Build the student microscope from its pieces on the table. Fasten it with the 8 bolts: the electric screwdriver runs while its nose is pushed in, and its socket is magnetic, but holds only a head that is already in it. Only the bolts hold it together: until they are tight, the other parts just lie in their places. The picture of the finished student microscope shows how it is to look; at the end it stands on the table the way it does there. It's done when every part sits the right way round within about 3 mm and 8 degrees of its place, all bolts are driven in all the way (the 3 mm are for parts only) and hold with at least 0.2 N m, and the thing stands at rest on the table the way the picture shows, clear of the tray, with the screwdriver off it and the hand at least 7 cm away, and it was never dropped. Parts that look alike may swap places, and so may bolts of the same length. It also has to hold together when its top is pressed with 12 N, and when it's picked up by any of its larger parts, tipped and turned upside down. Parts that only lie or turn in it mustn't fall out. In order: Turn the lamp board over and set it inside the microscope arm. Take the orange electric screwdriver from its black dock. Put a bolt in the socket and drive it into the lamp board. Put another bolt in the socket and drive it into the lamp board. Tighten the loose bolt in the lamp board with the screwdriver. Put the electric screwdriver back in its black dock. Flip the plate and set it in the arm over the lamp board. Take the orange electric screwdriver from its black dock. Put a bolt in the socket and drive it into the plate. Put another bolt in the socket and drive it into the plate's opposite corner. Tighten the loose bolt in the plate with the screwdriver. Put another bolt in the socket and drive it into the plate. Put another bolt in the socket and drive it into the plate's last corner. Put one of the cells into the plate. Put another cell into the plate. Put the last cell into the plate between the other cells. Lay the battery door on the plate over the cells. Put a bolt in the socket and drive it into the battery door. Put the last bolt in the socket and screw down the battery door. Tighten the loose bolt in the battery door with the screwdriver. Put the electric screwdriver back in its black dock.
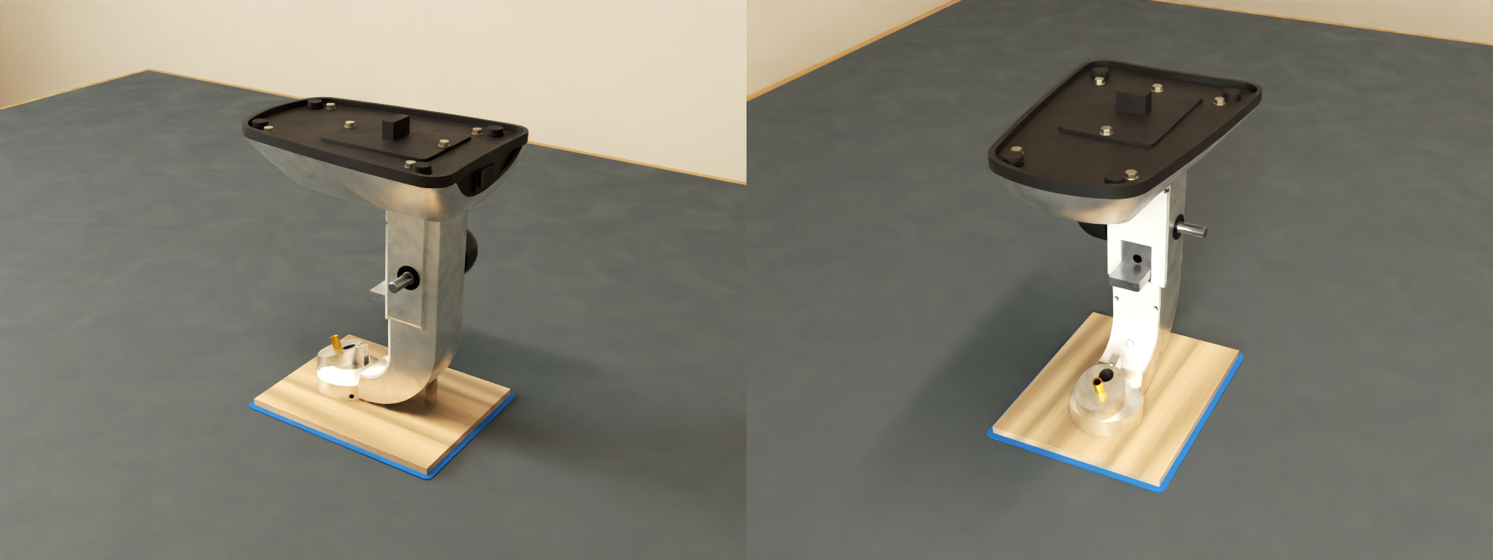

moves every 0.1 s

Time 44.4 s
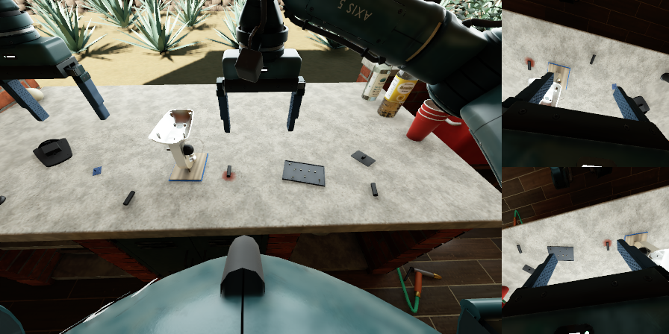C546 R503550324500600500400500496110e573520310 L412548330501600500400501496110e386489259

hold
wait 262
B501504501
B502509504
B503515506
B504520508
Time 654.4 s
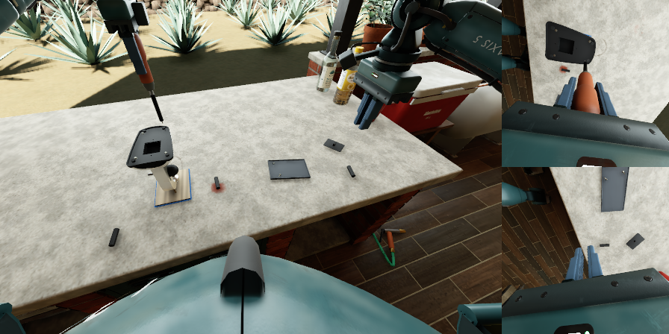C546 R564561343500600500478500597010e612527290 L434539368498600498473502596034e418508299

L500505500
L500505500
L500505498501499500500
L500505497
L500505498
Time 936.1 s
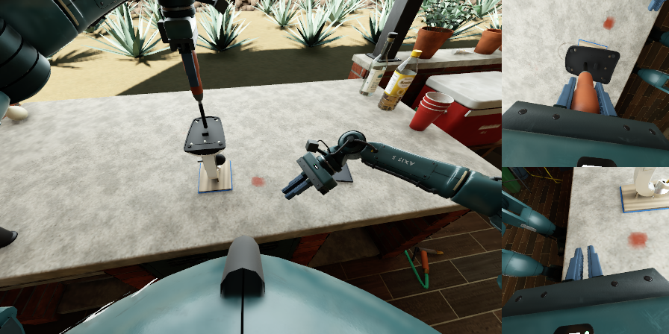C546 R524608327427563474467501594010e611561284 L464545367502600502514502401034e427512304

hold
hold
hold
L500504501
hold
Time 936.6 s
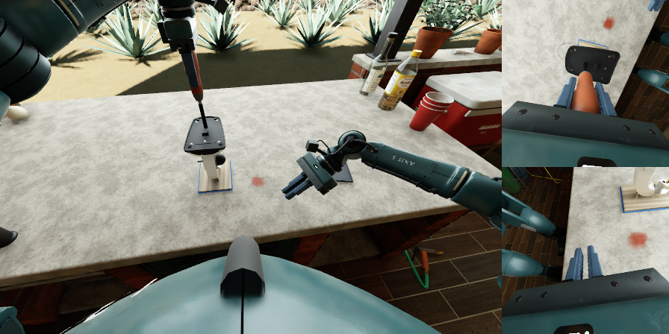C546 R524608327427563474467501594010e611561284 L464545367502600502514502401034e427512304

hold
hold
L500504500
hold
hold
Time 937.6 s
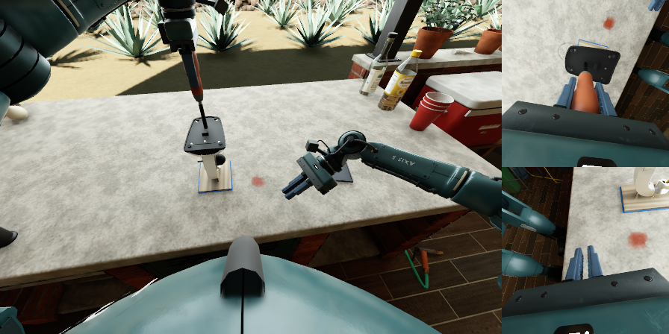C546 R524608327427563474467501594010e611561284 L464546367502600502514502401034e427512304

hold
hold
L500504501
hold
hold
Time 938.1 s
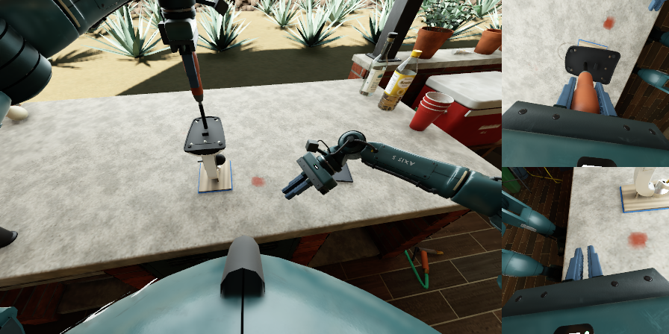C546 R524608327427563474467501594010e611561284 L464546367502600502514502401034e427512304

hold
L500504500
hold
hold
hold
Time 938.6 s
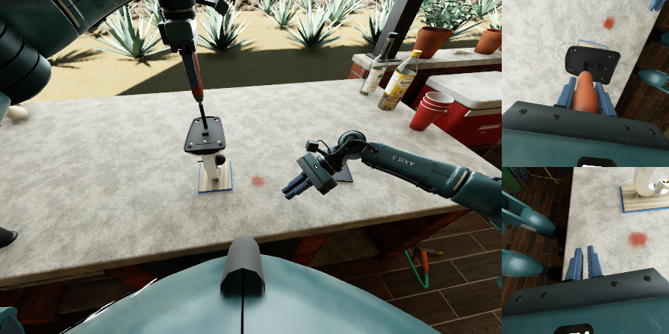C546 R524608327427563474467501594010e611561284 L464546367502600502514502401034e427512304

hold
hold
hold
hold
hold
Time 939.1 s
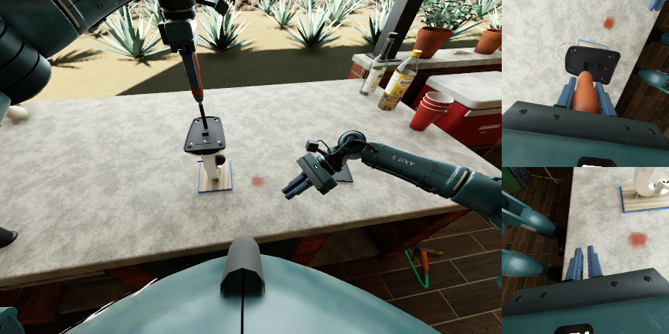C546 R524608327427563474467501594010e611561284 L464546367502600502514502401034e427512304

hold
hold
hold
hold
hold
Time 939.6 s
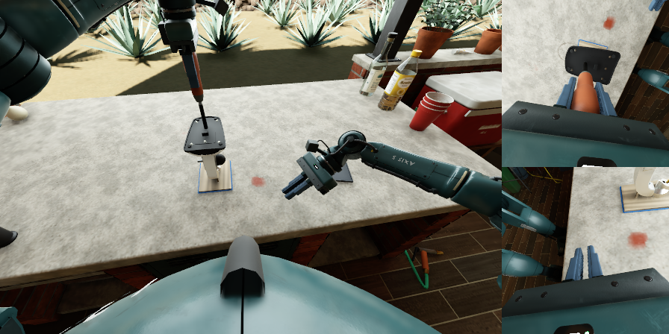C546 R524608327427563474467501594010e611561284 L464546367502600502514502401034e427512304

Le500508503
hold
hold
hold
hold
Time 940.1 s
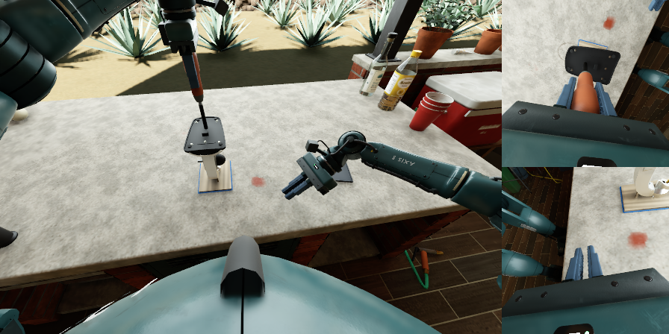C546 R524609327427563474467501594010e611561284 L464546367502600502514502401034e427514304

hold
hold
hold
hold
hold
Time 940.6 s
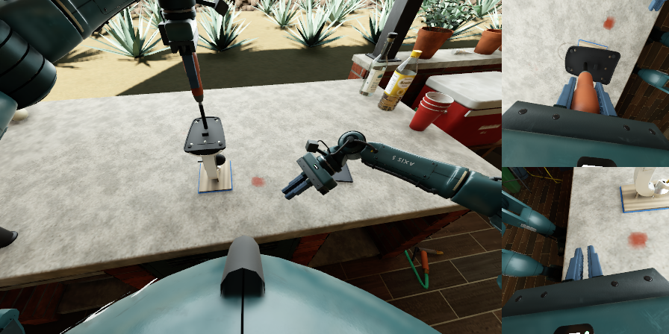C546 R524609327427563474467501594010e611561284 L464546367502600502514502401034e427514304

L500502500
L500499500
L500493500
L501486500
L500475499
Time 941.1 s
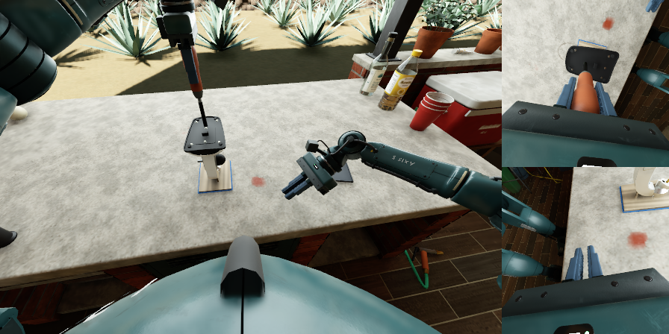C547 R524609326427563474467501594010e611561284 L464542367502600501514501401034e428512304

L501468496500500500500
L501465492
L503468487e501479493
L503477480
L502489476e479487491
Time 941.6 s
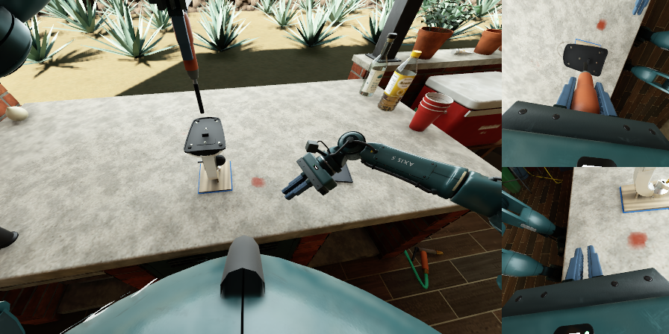C546 R524609327427563474467501594010e611562284 L465529360502600502514501401034e430504301

L503502476e476492491
L502511479499500499500e477495491
L501516482
L500515486
L501511492
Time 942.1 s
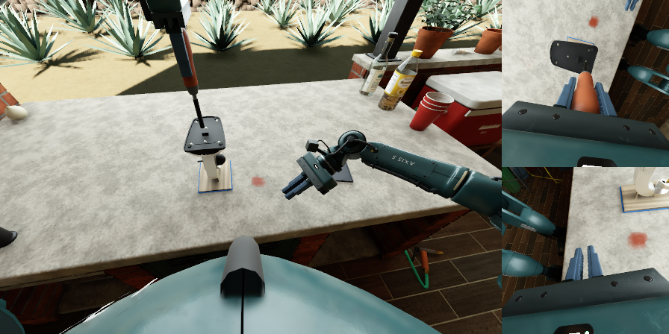C546 R524608326427563474467501594010e611561284 L466534351503600501514501401034e418502297

L501506496
hold
hold
hold
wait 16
L500501500
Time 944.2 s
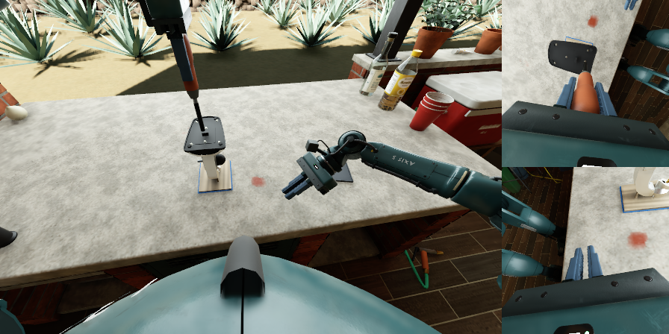C546 R524609326427563474467501594010e611561284 L466535350503600501514500401034e417503297

L500504500e500498500
L500506500
L500505500
L499505500
L499505501
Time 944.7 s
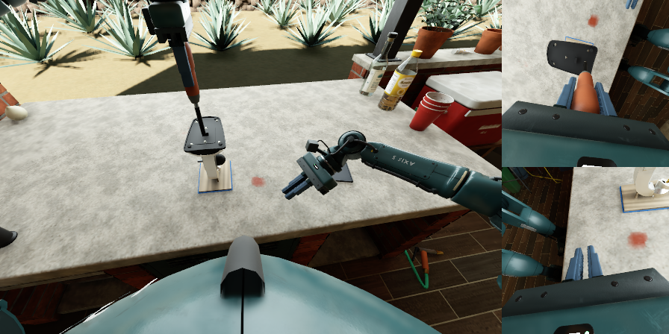C546 R524609326427563474467501594010e611561284 L466538350503600501514500401034e416504297

L500505501500499501500
L500505500
L500505499
L499505499
L500505500
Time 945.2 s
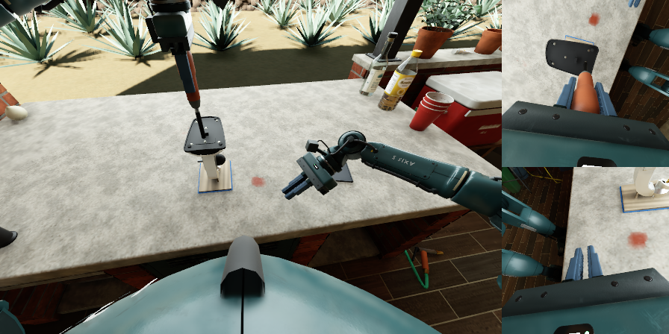C546 R524609326427563474467501594010e611561284 L466541351502600501515501401034e415505297

L500505500
L500503500
L500502500
L500501500
L500501500
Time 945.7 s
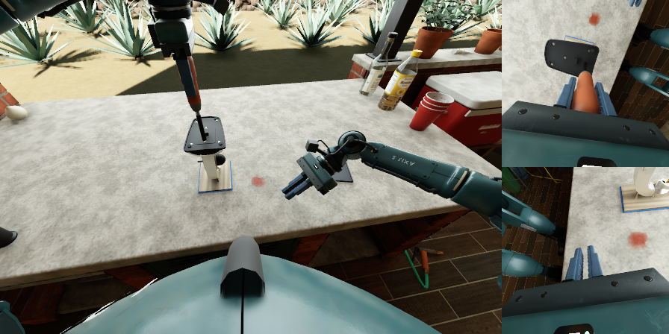C546 R524609326427563474467501594010e611561284 L466544351502600501515500401034e415506297

L500501499
L500502499
L500502500
L500501500
L500499500
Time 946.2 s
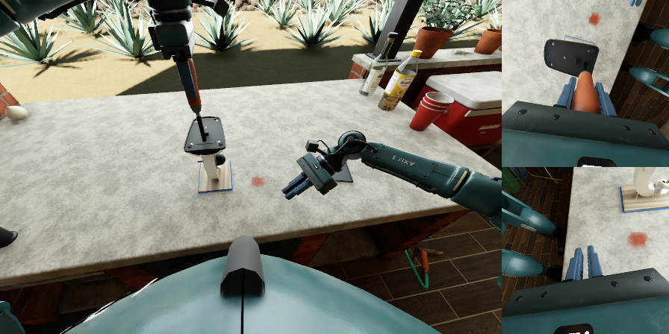C546 R524609327427563474467501594010e611561284 L466544351502600501515501401034e414506298

hold
hold
hold
hold
hold
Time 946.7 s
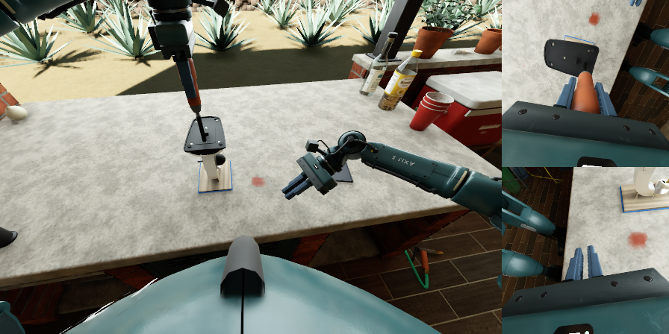C546 R524609326427563474467501594010e611561284 L466544351502600501515500401034e414506298

hold
hold
hold
hold
hold
hold
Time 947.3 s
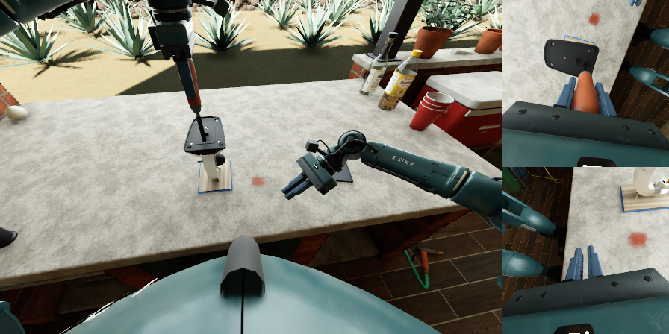C546 R524609326427563474467501594010e611561284 L466544351502600501515500401034e414506297

hold
hold
hold
L500501500
L501503499
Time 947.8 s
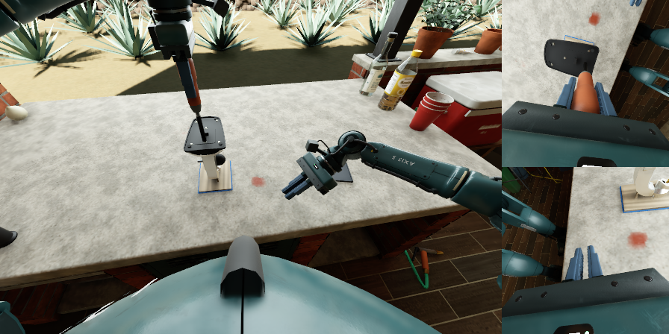C546 R524609326427563474467501594010e611561284 L466544351502600501515500401034e414506298

L501505499
L501506499
hold
L501504500
hold
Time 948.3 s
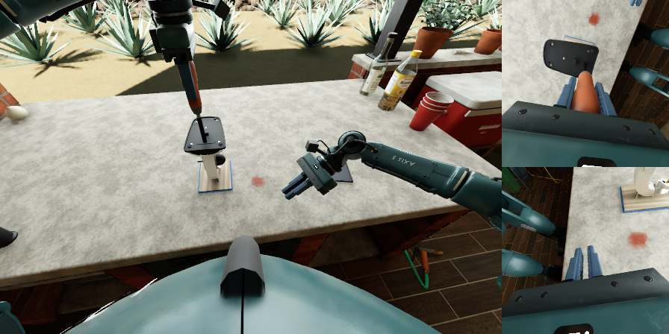C546 R524609327427563474467501594010e611561284 L466545350502600501515501401034e414507298

L501503501
L500503501
L500504501
hold
L500504500
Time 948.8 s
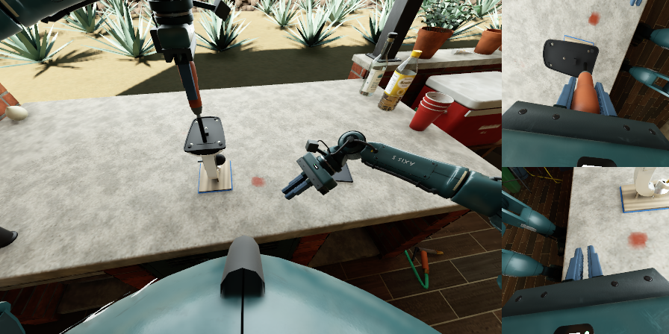C546 R524609327427563474467501594010e611561284 L466545351502600501515500401034e415507298

hold
hold
hold
hold
hold
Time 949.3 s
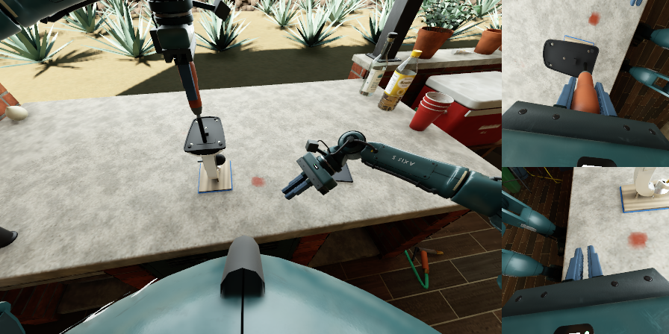C546 R524609327427563474467501594010e611561284 L466545350502600501515501401034e414507298

L500504500
hold
hold
hold
L500504501
